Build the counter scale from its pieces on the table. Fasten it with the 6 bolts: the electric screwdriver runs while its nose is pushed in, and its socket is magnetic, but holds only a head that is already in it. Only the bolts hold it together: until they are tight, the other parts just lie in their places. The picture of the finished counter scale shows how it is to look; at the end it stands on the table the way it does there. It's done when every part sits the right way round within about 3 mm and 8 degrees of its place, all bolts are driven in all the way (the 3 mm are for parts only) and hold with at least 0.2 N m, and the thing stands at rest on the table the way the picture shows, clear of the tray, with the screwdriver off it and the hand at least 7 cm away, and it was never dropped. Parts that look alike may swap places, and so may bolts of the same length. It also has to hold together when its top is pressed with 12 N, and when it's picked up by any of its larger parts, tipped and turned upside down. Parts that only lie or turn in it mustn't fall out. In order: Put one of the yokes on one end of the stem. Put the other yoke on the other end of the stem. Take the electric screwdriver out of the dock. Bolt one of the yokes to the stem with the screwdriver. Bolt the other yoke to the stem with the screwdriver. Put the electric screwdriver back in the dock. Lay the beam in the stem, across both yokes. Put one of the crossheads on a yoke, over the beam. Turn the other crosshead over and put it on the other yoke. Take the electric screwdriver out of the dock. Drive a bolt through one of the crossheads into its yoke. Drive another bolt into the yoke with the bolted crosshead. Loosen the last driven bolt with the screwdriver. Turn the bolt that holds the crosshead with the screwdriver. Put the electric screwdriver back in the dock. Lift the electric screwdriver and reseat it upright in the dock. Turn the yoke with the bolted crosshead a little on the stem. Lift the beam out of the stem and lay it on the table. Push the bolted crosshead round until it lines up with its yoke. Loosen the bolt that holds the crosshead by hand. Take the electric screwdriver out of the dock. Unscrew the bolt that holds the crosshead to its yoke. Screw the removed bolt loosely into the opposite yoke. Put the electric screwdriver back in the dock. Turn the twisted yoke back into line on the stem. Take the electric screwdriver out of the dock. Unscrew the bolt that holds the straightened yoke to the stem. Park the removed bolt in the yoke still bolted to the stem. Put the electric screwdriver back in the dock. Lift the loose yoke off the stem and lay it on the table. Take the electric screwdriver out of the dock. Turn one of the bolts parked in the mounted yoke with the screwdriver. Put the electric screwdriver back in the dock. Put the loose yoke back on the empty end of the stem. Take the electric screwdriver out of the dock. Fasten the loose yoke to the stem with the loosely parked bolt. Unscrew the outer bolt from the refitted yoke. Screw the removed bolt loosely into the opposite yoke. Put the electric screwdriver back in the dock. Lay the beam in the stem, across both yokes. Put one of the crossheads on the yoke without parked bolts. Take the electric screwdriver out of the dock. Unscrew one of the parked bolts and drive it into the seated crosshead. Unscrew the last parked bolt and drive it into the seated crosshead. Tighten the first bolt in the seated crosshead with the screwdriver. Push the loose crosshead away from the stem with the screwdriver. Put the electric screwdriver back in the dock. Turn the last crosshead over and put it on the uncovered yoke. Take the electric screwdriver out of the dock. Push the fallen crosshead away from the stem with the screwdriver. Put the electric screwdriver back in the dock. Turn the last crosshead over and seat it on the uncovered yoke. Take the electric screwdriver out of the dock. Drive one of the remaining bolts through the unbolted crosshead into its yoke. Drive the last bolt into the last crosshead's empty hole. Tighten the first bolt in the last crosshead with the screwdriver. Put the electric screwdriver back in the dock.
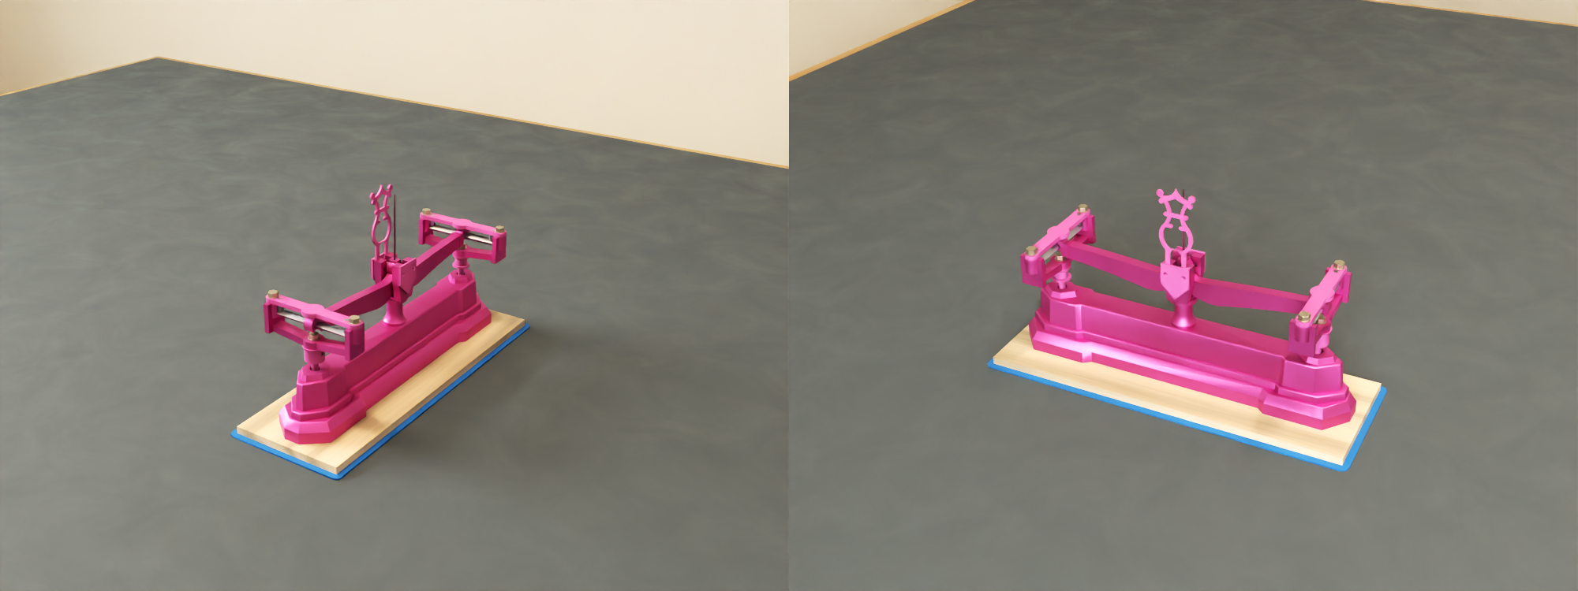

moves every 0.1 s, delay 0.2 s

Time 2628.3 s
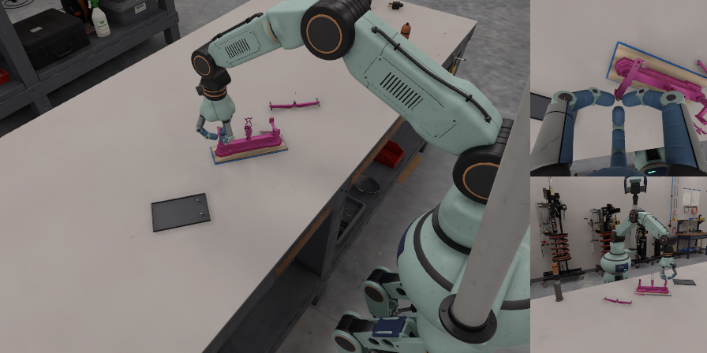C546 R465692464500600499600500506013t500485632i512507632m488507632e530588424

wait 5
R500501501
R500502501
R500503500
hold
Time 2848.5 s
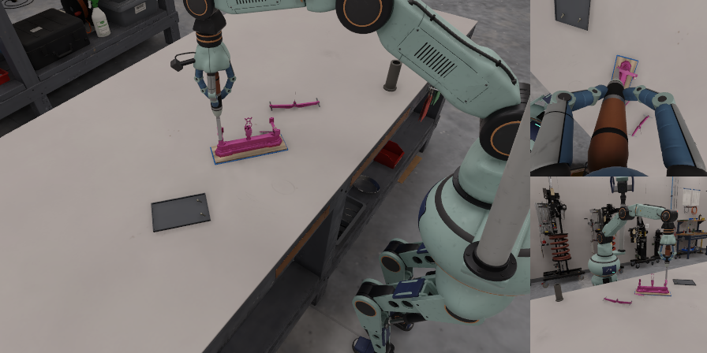C546 R465657466501600497482503598022t500474645i514507643m486507643e545583438

R498500498500456500500
R498500498500455500500
R498500497500455500500
R499500497500456500500
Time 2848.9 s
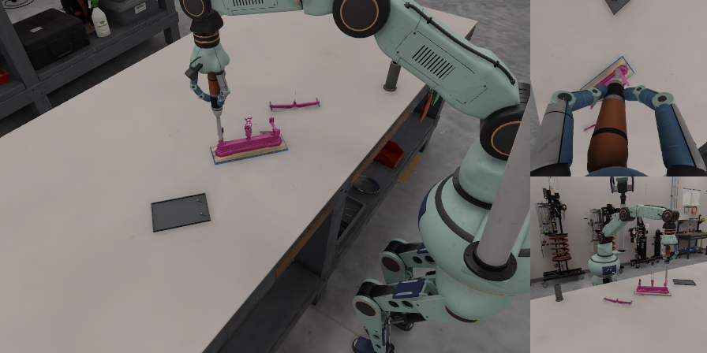C546 R464657466502600498424503565022t500474645i514507643m486507643e544585437

R500499497501456500500
R500499498501456500500i477480479
R500499498500456500500
R501499498500456500500
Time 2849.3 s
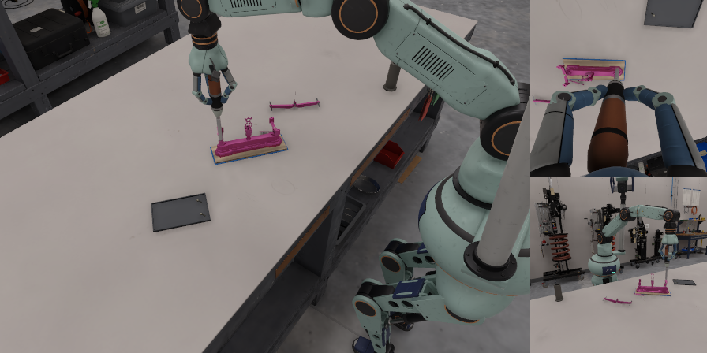C546 R464657465502600500401502511022t500474645i514507643m486507643e544584436

R501499497500456500500
R502499497500456500500
R502499498501456500500
R502499498501455500500
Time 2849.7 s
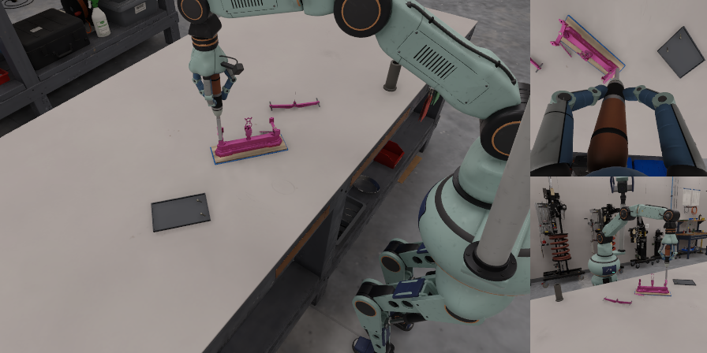C546 R464657464502600501420502440022t500474645i514506643m486507643e545582435

R503499498500455500500
R503499500500456500500
R503499500501456500500
R503499500501457500500
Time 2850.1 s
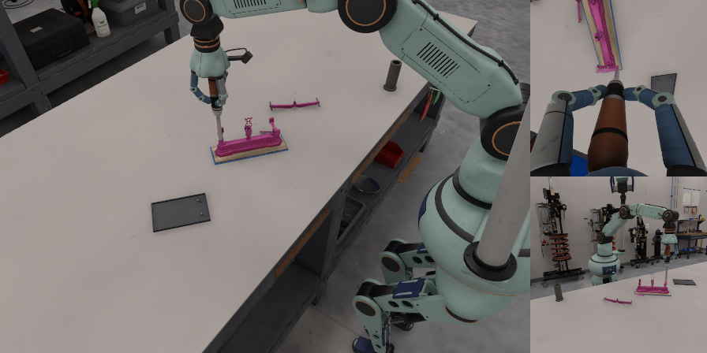C546 R465657463500600502476502403022t500474645i514506643m486507643e547579435

R502499500500465500500
R502499501500475500500t501531482
R501499501500487500500t501530483
R500499500500496500500
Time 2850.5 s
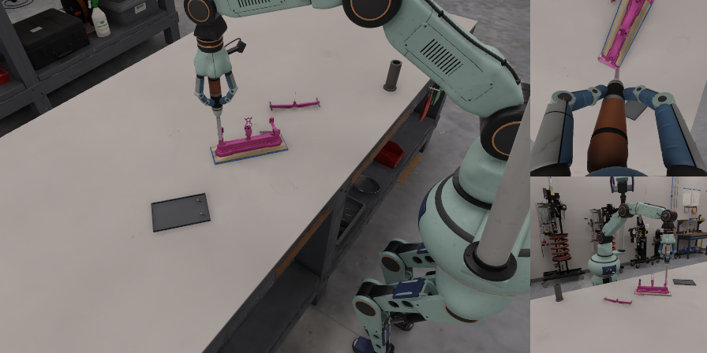C546 R466657463499600502533502406022t500474645i514506643m486507643e548577435

hold
hold
hold
hold
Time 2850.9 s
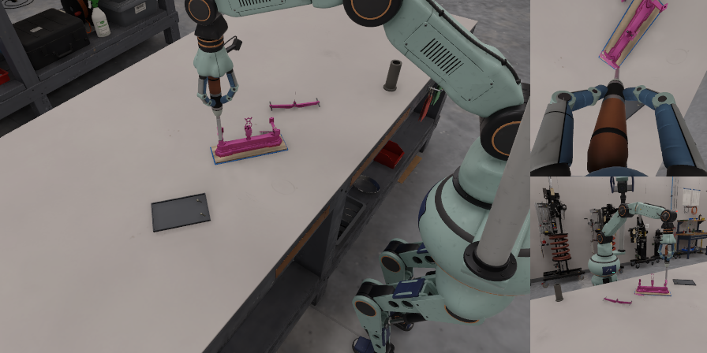C546 R466657463499600502540502408022t500474645i514506643m486507643e548577435

hold
hold
hold
hold
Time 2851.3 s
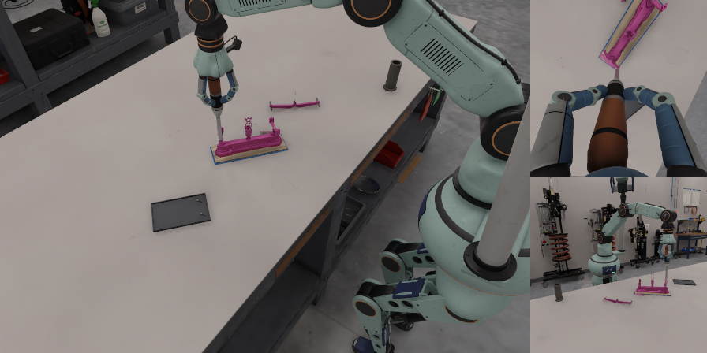C546 R466657463499600502540502408022t500474645i514506643m486507643e548577435

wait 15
Ri477480480
hold
hold
hold
hold
hold
hold
hold
hold
hold
hold
R500498500
R500497500
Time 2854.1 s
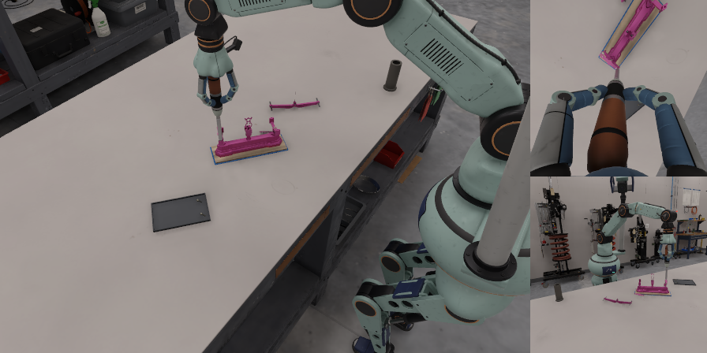C546 R466657463499600502540502408022t500474645i514506643m486507643e548577435

R501494500
R501490500t501531482
R501489500500504500500t501530483
R500489500500509500500
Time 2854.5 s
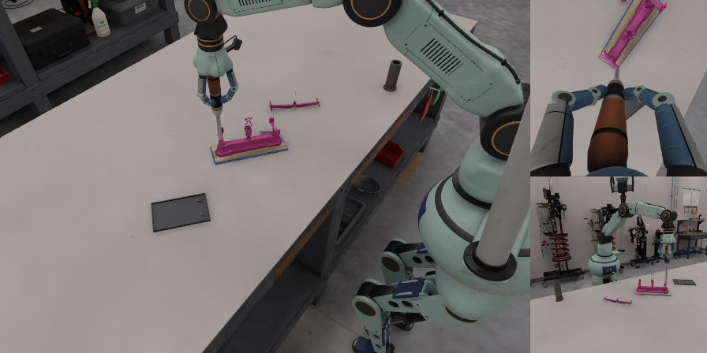C546 R466656463499600502540502408022t500474645i514506643m486507643e548577435

R499491499500515500500
R500494499500521501500
R500497500500527501500
R499499500499531501500
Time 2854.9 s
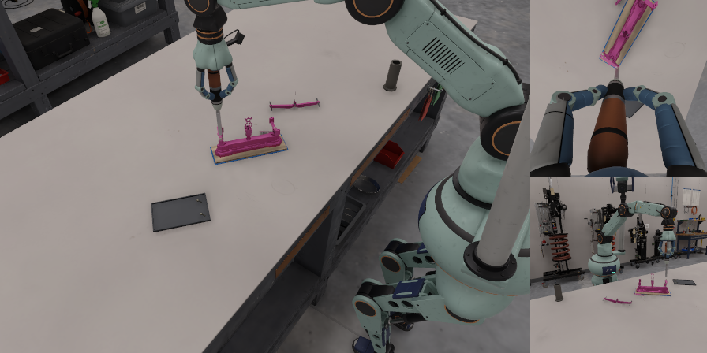C546 R466652463499600502523502403022t500474645i514506643m486507643e549576434

R499500500499532501500
R499500500499533501500
R500500500499533501500
R500500500500533500500
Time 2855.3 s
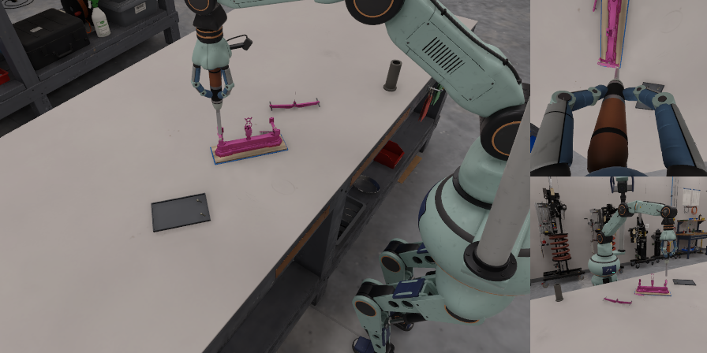C546 R466651463498600502476501403022t500474645i514506643m486507643e549576434

R500500500500533500500
R499500500499532501500
R500500500499532501500
R500500501499533501500
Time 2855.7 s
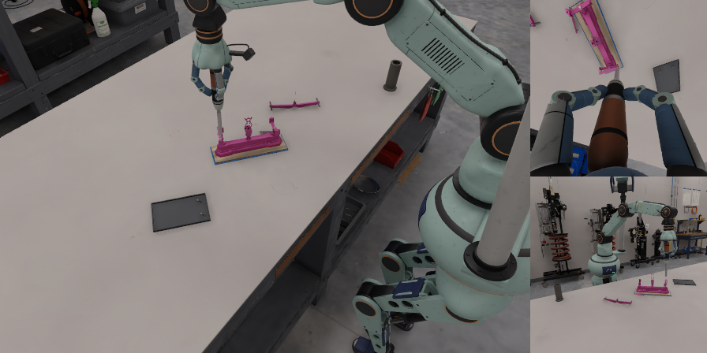C546 R466652463499600502432500427022t500474645i514506643m486507643e548577434

R500499501499533501500
R500499501499533501500
R501500501499533501500
R501500502499533501500
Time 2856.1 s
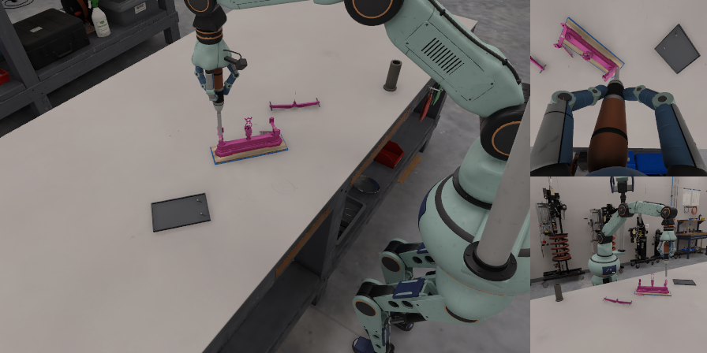C546 R465652463498600501405498468022t500474645i514506643m486507643e548577435

R501500502499533500500
R500500501499533500500
R500500501499532501500
R501500501499533501500
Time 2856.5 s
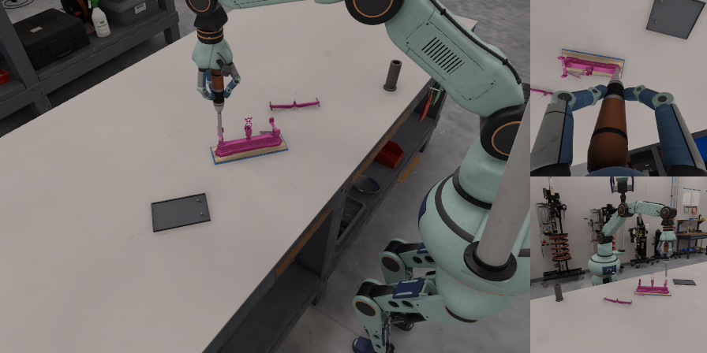C546 R466652464498600501401498512022t500474645i514506643m486507643e548577435

R501499501499533500500
R501499501499533500500
R501500501499533501500
R501500501499532501500
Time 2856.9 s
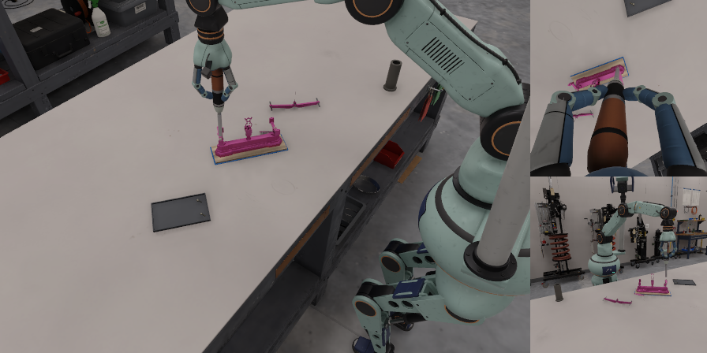C546 R466653464498600501419498559022t500474645i514506643m486507643e548577435

R501500500499532500500
R501500500499533500500
R501500500499533501500
R501500500499533501500
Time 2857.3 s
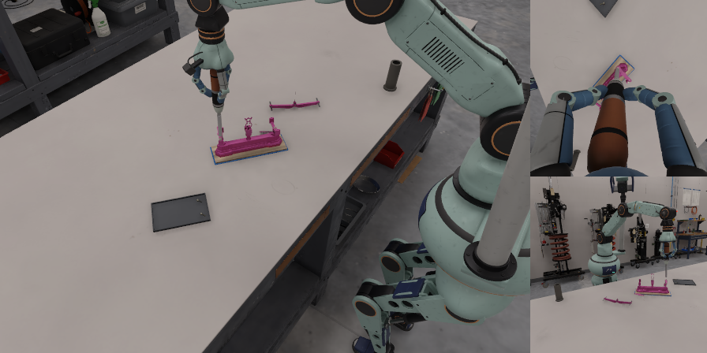C546 R466653465498600501463498593022t500474645i514506643m486507643e549577435

R501500500499533500500
R501500500499532500500
R501500500499532500500
R501500500498533500500
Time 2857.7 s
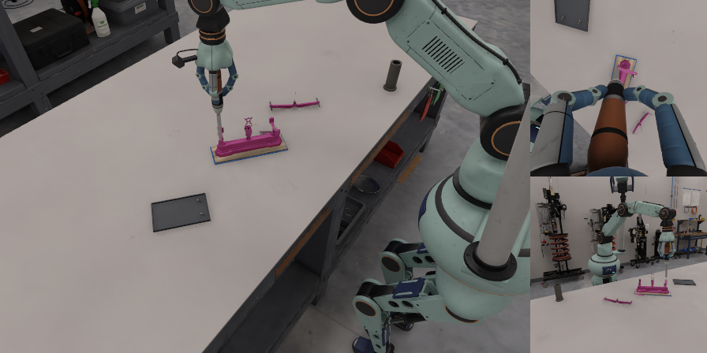C546 R466654465497600501507499600022t500474645i514506643m486507643e549576435

R501500500499533501500
R501500500499533501500
R501500499499533500500
R501501499499532500500
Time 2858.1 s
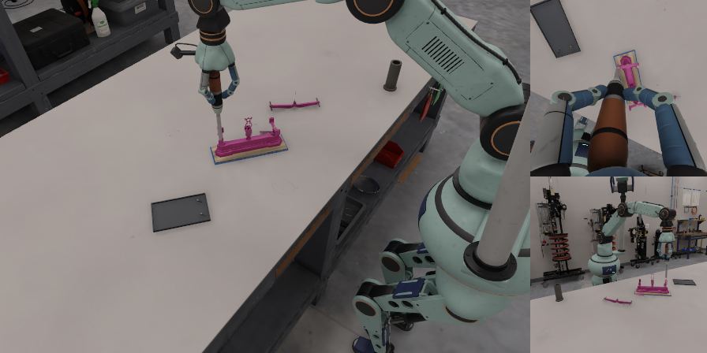C546 R467654465497600501559501581022t500474645i514506643m486507643e549576436

R501501499499532500500
R501500499499533500500
R501500499499529500500
R500499499499525500500
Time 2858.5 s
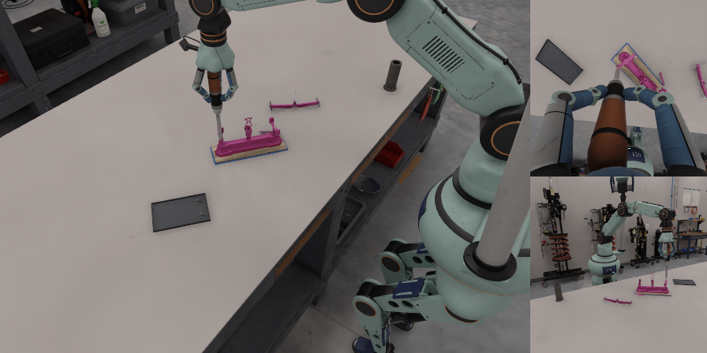C546 R467655465498600500591502542022t500474645i514506643m486507643e549576435

R500499499499519500500
R500500499499512500500
hold
R500499500500501501500
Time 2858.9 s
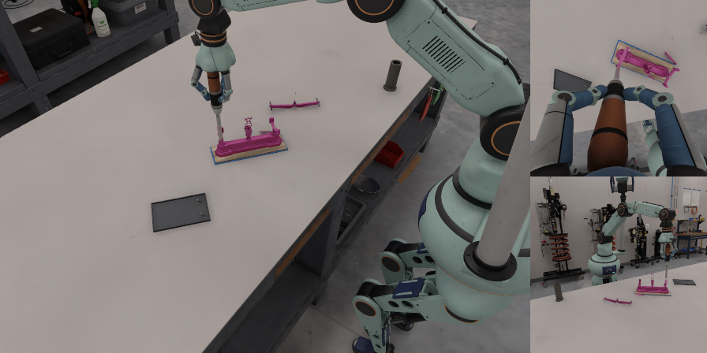C546 R467655464498600500599502511022t500474645i514506643m486507643e549576435

hold
R500499500500500500500
R500499500
hold
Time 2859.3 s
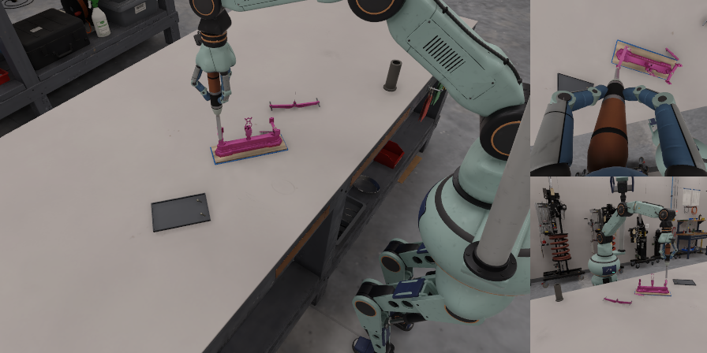C546 R467655464497600500600503506022t500474645i514506643m486507643e549576435

hold
Rm520482483
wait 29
Rm521483483
hold
hold
hold
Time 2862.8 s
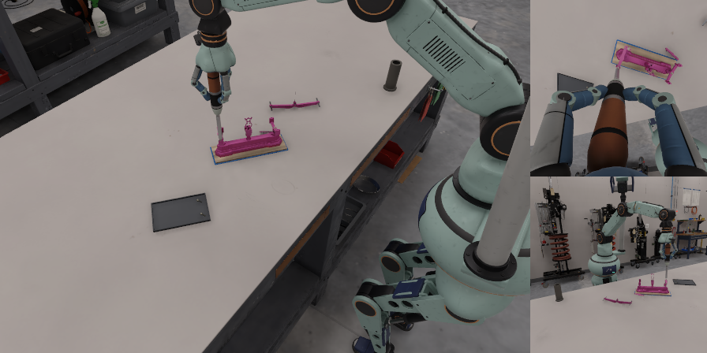C546 R467655464497600500600503506022t500474645i514506643m486507643e549576435

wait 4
R500499501
R500500502
R500502502
R500503501
R500502501
R500502500m521482483
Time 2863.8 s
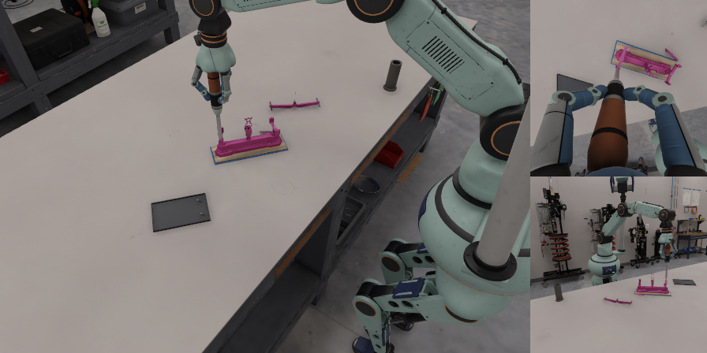C546 R467656465497600500600503506022t500474645i514506643m486507643e549576436

R500503500
R500499500
hold
hold
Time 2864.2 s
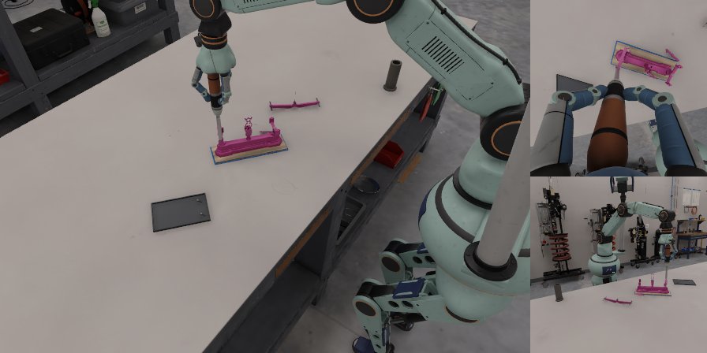C546 R467656465497600500600503506022t500474645i514506643m486507643e549577436

hold
hold
hold
hold
